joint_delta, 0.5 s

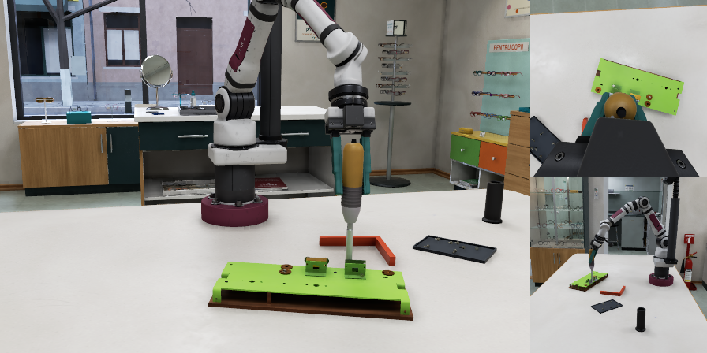R joints -20 26 100 -29 42 32, 470 120 179, 37 -7 -93, -17 -98 0, 35. Camera 1318 -231 385, -95 22 -20, 23 97 1

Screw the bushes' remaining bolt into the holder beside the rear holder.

R500495497497511494466
